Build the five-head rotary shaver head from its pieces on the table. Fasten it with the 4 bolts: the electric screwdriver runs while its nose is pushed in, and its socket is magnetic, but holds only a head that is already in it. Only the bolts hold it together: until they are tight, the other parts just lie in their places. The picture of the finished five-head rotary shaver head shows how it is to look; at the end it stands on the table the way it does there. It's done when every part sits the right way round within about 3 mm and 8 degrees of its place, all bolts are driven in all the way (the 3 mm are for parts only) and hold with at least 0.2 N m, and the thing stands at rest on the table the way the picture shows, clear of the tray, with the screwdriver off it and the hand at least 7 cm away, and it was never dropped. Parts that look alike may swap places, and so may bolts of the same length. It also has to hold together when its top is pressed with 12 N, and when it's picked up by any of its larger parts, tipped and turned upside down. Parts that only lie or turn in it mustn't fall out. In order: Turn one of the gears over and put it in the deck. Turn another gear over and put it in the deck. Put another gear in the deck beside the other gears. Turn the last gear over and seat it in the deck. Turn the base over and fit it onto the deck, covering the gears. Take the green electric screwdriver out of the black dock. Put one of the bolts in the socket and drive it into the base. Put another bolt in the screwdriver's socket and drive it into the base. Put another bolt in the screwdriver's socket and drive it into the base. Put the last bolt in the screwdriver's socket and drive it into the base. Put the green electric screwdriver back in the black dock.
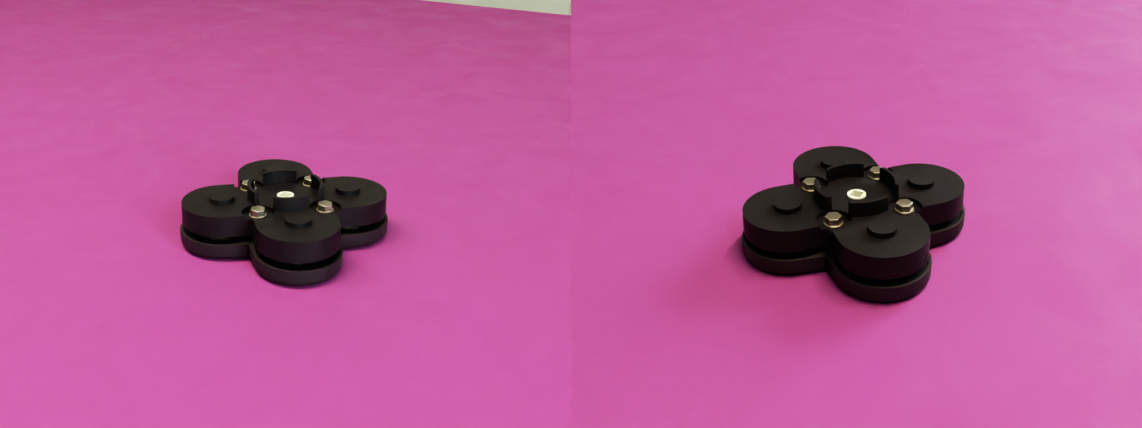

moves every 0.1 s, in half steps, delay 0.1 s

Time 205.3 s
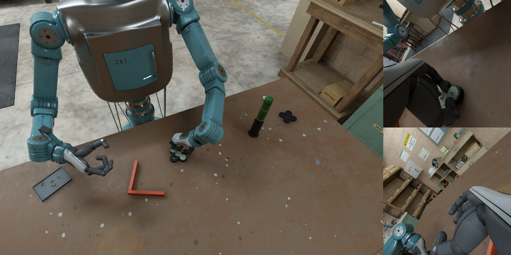C552 R443638331591500543542517411025t517519607i516575607m506544574e355654394 L495683360494599490591501459007t518469606i518437607m507457574e526631420

hold
hold
hold
hold
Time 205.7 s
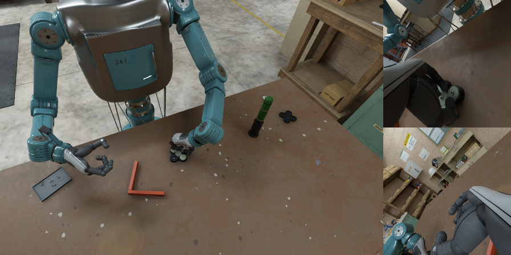C552 R443638331591500543542517411025t517519607i516575607m506544574e355654394 L495683360494599490591501459007t518469606i518437607m507457574e526631420

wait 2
Lt500501501
L500494500i500499500
L499484498t500503501i500498500
L494472492503500500500t499504500i499496500
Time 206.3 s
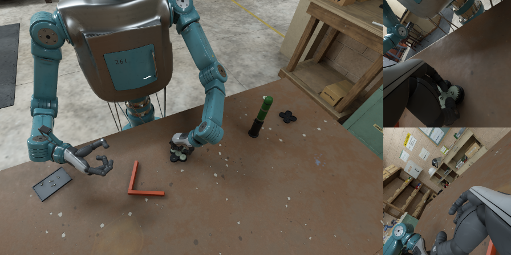C552 R443638331591500543542517411025t517519607i516575607m506544574e355654394 L495683360495599491591501459007t518469606i518437608m507457574e526631420

L486464483508500497500t500502500i500499500
L480460475513500494500t499505500i499494500e476460456
L477460470514500492500t499506500
L482470478510500493500
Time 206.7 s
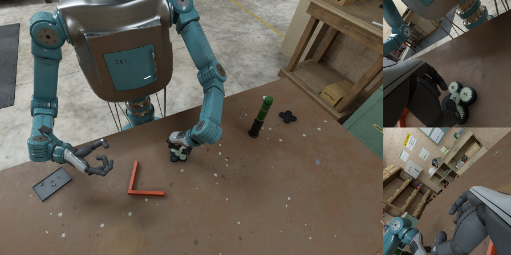C552 R443637331591500543542517411025t517519607i516575607m506544574e355654394 L492676357497600496591501459013t517473607i517433608m507457574e524627415

Lt500502500i500498500
hold
hold
hold
